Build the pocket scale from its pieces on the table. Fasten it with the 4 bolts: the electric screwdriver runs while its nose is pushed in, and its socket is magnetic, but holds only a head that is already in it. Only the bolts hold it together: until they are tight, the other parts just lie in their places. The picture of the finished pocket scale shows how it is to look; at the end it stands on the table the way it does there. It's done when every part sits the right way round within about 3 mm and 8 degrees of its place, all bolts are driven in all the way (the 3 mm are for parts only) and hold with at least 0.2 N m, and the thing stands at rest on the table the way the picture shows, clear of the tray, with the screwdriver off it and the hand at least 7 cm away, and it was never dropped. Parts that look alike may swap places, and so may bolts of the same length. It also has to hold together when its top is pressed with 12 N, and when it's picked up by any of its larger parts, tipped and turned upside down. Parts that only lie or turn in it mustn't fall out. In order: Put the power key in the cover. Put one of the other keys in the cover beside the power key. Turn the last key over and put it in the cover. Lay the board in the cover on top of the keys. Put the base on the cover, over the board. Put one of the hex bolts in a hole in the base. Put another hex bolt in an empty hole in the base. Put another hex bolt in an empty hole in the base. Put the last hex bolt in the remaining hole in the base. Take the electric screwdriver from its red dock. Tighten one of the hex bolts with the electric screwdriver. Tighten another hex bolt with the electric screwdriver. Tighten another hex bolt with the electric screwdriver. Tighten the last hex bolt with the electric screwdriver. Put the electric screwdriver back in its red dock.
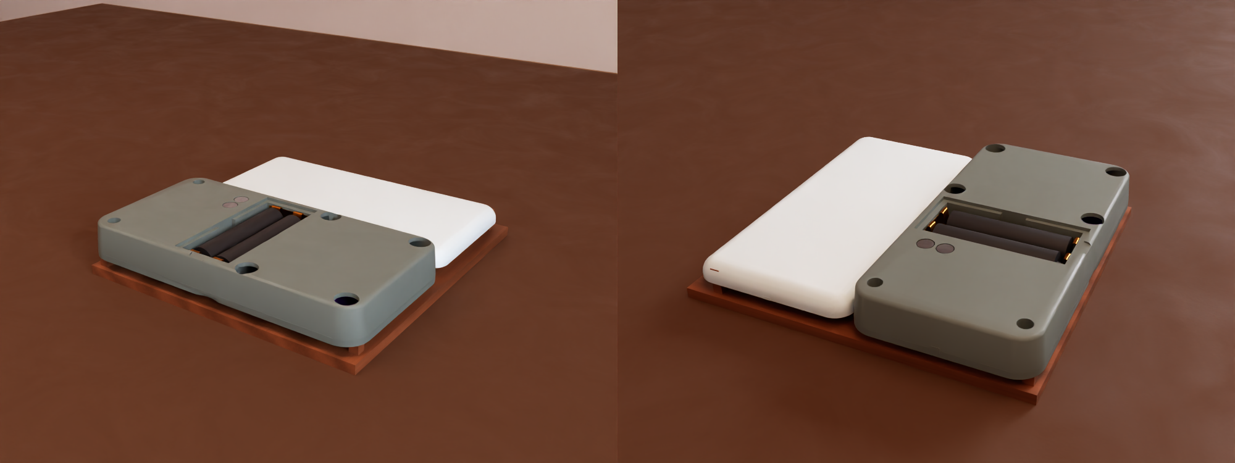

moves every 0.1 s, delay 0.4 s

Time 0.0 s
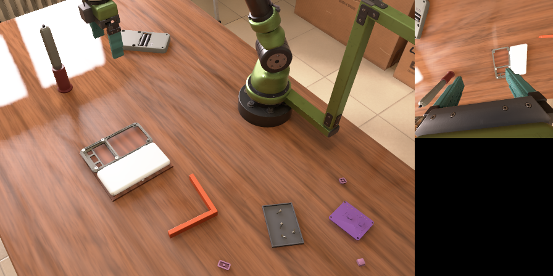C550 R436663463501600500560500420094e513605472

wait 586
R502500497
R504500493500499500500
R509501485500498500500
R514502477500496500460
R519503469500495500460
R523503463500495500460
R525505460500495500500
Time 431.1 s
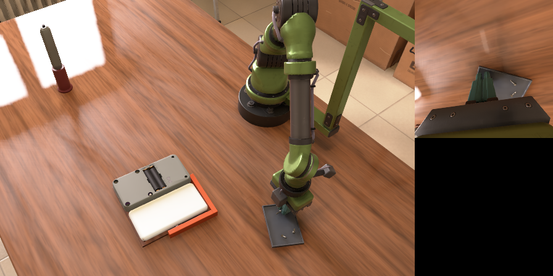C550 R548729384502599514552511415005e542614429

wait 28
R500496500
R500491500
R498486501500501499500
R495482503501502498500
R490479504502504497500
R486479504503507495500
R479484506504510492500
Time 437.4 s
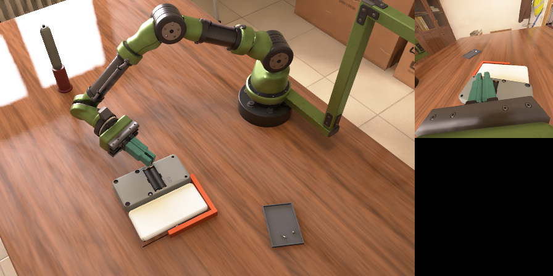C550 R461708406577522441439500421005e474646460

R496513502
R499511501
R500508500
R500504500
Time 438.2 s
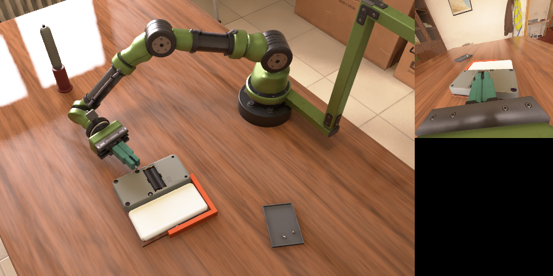C550 R453715407572512432431500427005e469657464

hold
hold
hold
hold
hold
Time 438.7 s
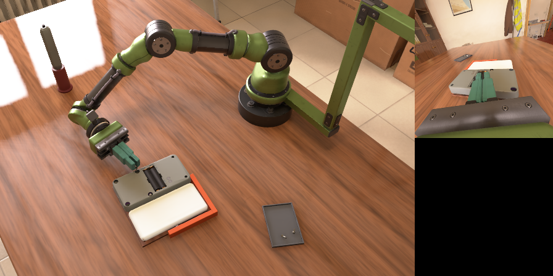C550 R453715407572512432431500427005e469658464

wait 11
R500501500
R501503499
R501505499
R501507499
R500506500
R500504500
R500502500
R500502500
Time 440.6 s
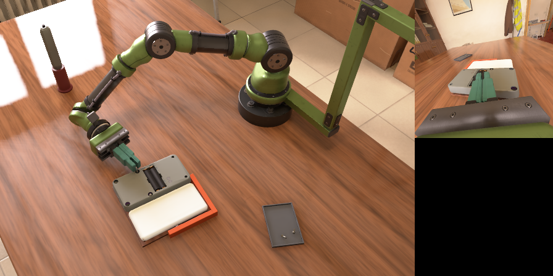C550 R454717407572512432431500427005e469659463

R500502500
hold
hold
hold
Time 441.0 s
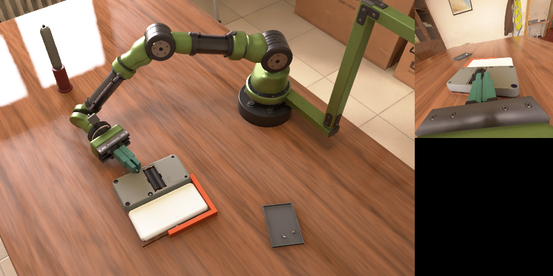C550 R454718407572512432431500427005e469660463

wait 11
R501501501
R501500501
hold
hold
hold
R500501500
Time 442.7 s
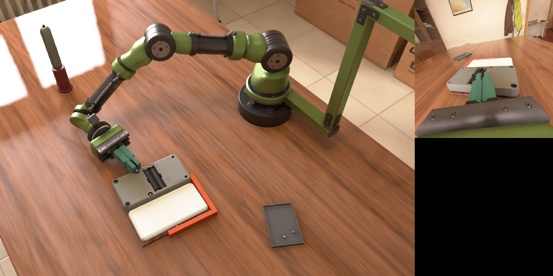C550 R454718407572511432431500427005e468660463

R500502500
hold
hold
hold
hold
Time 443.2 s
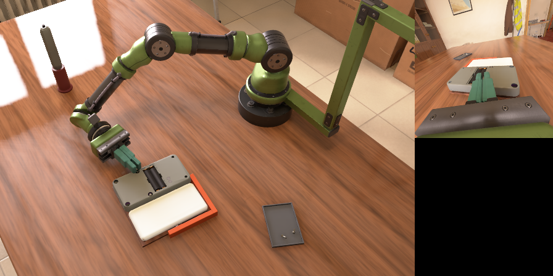C550 R454718407572512432431499427005e468660463

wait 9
R500500500500500500514
R500500500500500500505
hold
hold
hold
hold
hold
hold
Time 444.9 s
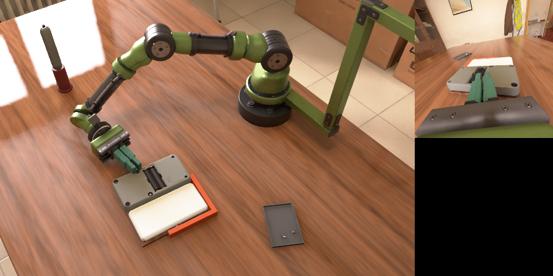C550 R454718407572512432431499428015e468660463

hold
hold
hold
hold
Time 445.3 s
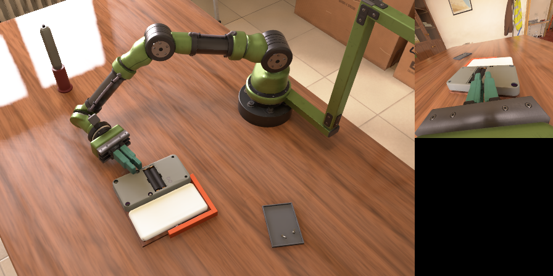C550 R454718407572512432431499428010e468660463

hold
hold
hold
hold
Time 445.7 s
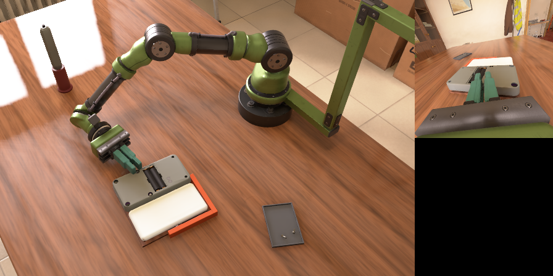C550 R454718407572512432431499428010e468660463

hold
hold
hold
hold
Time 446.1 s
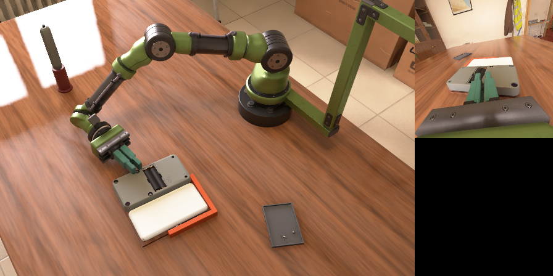C550 R454718407572512432431499428010e468660463

hold
hold
hold
hold
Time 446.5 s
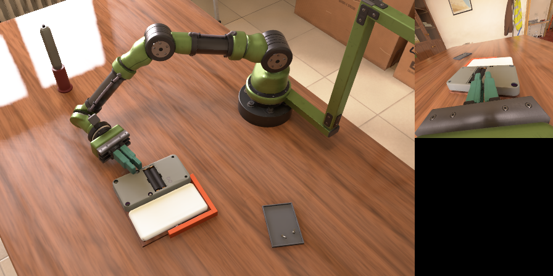C550 R454718407572512432431499428010e468660463

hold
hold
hold
hold
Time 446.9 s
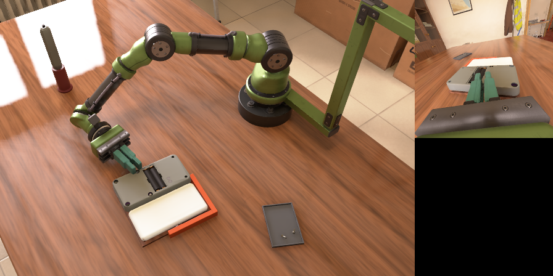C550 R454718407572512432431499428010e468660463

hold
hold
hold
hold
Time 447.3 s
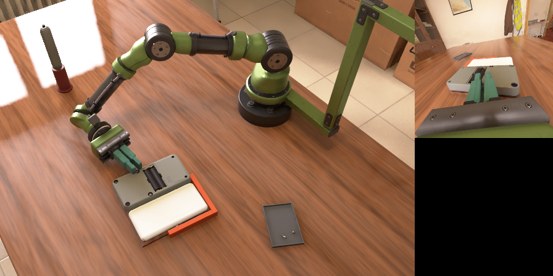C550 R454718407572512432431499428010e468660463

hold
hold
hold
hold
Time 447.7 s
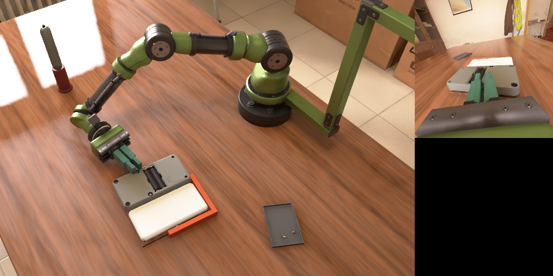C550 R454718407572512432431499428010e468660463

hold
hold
hold
hold
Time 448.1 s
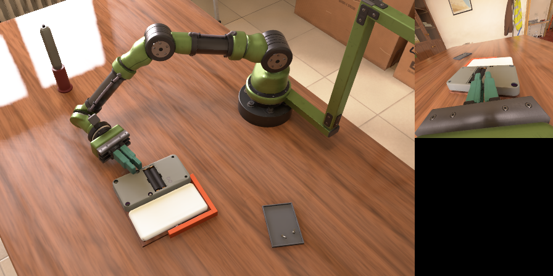C550 R454718407572512432431499428010e468660463

hold
hold
hold
hold
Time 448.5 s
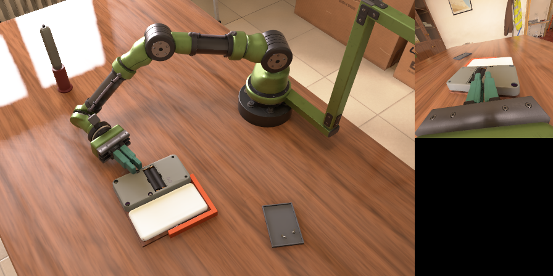C550 R454718407572512432431499428010e468660463

hold
hold
hold
hold
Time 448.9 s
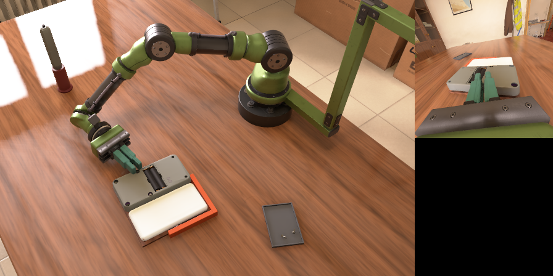C550 R454718407572512432431499428010e468660463

hold
hold
hold
hold
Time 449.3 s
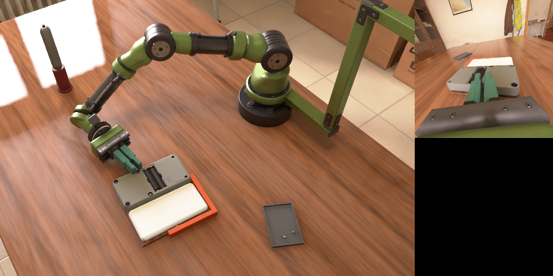C550 R454718407572512432431499428010e468660463

hold
hold
hold
hold
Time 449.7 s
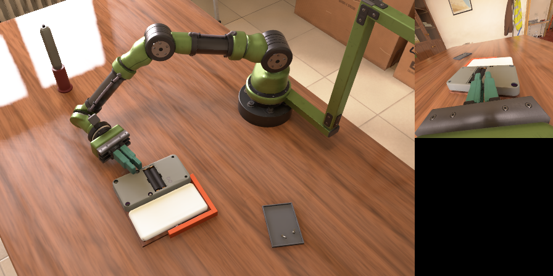C550 R454718407572512432431499428010e468660463

hold
hold
hold
hold
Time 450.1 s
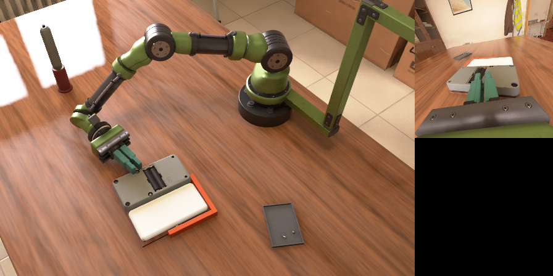C550 R454718407572512432431499428010e468660463

hold
hold
hold
hold
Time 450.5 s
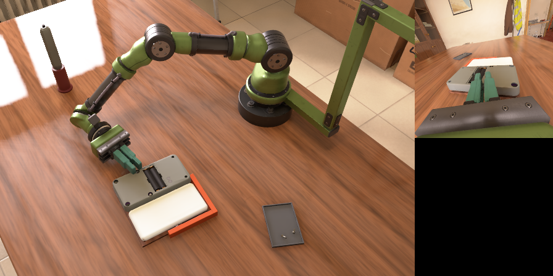C550 R454718407572512432431499428010e468660463

hold
hold
hold
hold
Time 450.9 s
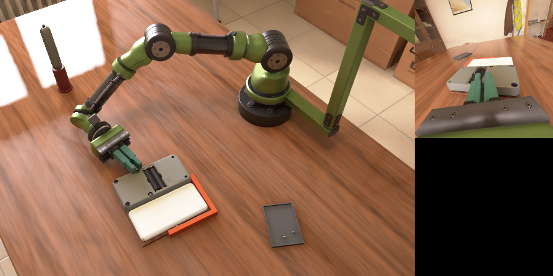C550 R454718407572512432431499428010e468660463

hold
hold
hold
hold
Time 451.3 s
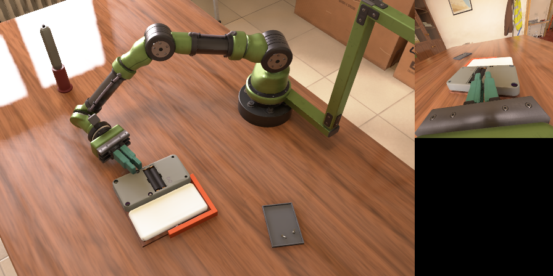C550 R454718407572512432431499428010e468660463

hold
hold
hold
hold
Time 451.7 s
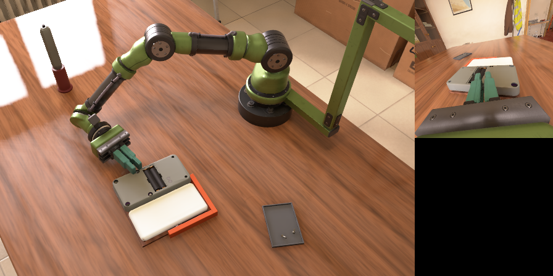C550 R454718407572512432431499428010e468660463

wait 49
R500498499
R500495499
R500490500
R500485500
R501481500500499500500
R503480499500498501500
R507483497500496504500
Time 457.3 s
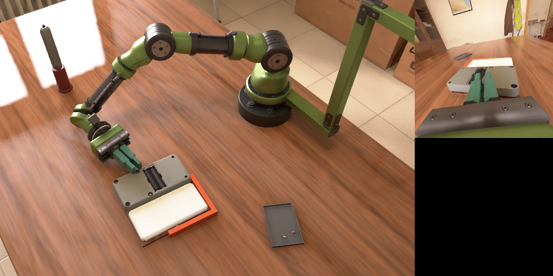C550 R454717407572512432431500428010e469658463

R512488493500494506500
R517494489500491508500
R521498486500488510500
R523500485499486511500
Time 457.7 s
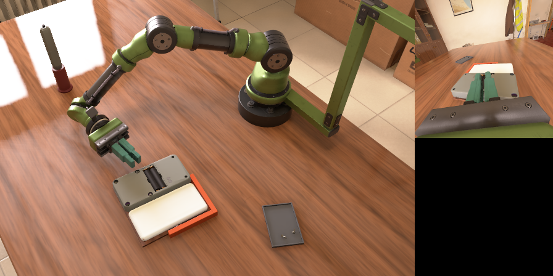C550 R455709407573513433432499426010e471652463

R523501485498486512522
R523502487498486512500
R522503489498486511500
R521503490497486511500
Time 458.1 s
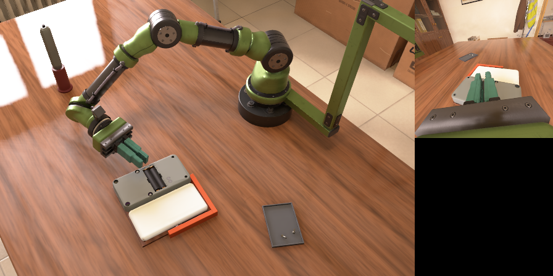C550 R462707402580523444445490417010e474646458

R521503491497486510500
R520503491497486510500
R519503492497486510500
R518502493497486510500
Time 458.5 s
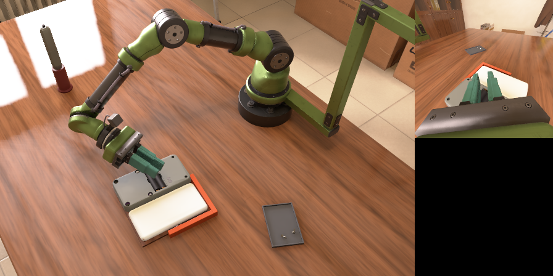C550 R472708396585535460466480408032e478642452

R518501493496486509500
R517501494496486508500
R516502495496487508500
R516502495496487508500
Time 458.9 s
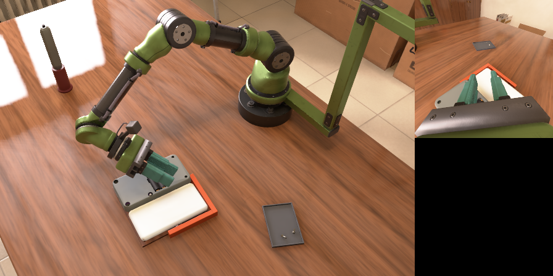C550 R481709393585546476489472405032e482638446

R515503495496486508500
R514503495496486507500
R514503495496486507500
R514502496495486507500
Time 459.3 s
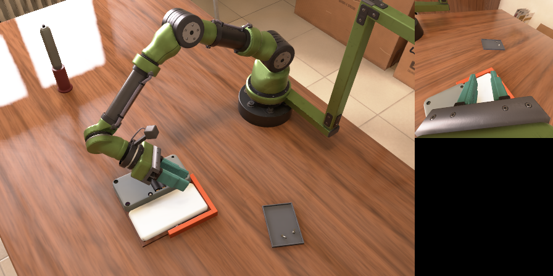C550 R488710391582556490512466407032e487635443

R513502496495486506500
R512502496496486506500
R512502496496487506500
R512502496495486506500
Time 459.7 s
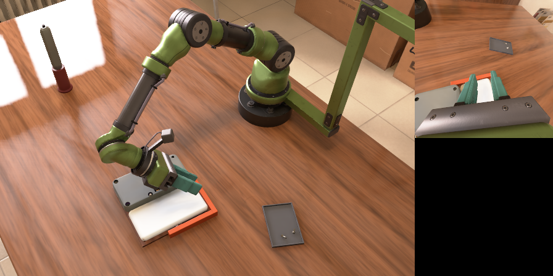C550 R494711388577564503535463414032e491632439

R511502496495486506500
R511502496495486506500
R511502496495486506500
R511502496495486505500
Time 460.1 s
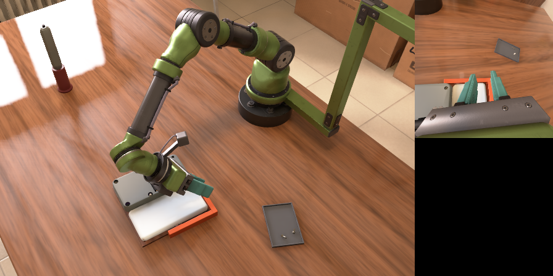C550 R499712387570571512552461424032e494631437

R510501496496485505500
R510501495496485505500
R511502495495485505500
R510502496495485505500
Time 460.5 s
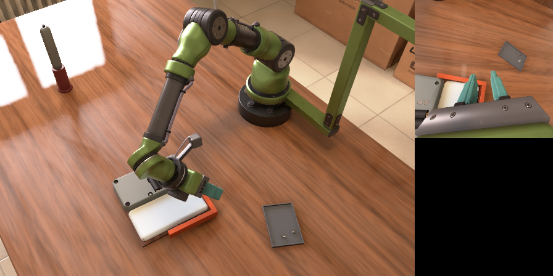C550 R503713385560577520570461440032e498628434

R510502495495485504500
R510502495495485504500
R511502495495485504500
R512502494495484504500
